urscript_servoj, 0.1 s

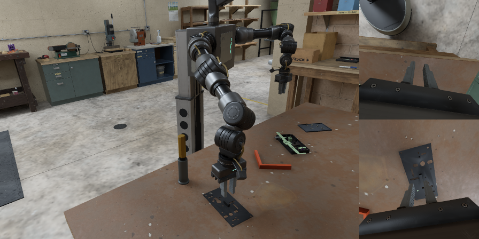R joints 77 61 -124 31 -58 35 105, 403 -762 61, -1 4 -100, -56 -83 -3, 24. L joints 95 36 -111 119 -72 -6 140, 441 240 142, 0 -1 -100, 53 85 0, 22. Torso joints 762. Base. Camera 598 -1422 624, -45 80 -39, 88 48 -5
servoj([1.3419, 1.0733, -2.1615, 0.5463, -1.0124, 0.6183, 1.8377]) # right
rq_move(200) # right
servoj([1.6508, 0.6254, -1.9419, 2.0838, -1.2496, -0.0988, 2.4386]) # left
rq_move(205) # left
set_torso([0.762])
set_base([0.000, 0.000, 0.0000])

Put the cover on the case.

servoj([1.3062, 1.0493, -2.1860, 0.4859, -0.9809, 0.6700, 1.8363]) # right
servoj([1.6528, 0.6267, -1.9413, 2.0881, -1.2504, -0.0980, 2.4411]) # left
set_torso([0.761])
set_base([0.000, 0.000, 0.0001])
